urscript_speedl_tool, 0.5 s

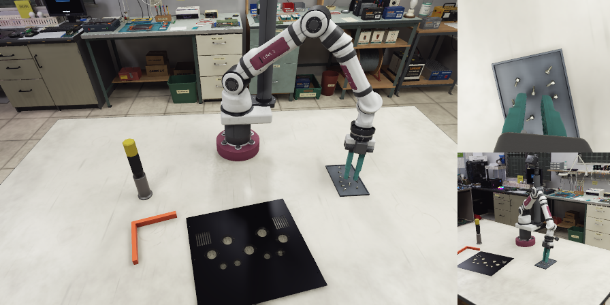R 383 641 670, -5 97 -22, -97 0 26, 18. Camera 675, -2 62 78, 100 3 0

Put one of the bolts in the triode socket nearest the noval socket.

speedl(in_tool([0.002, -0.002, 0.022, 0.01, 0.00, -0.02]), a=5)
rq_move(218)
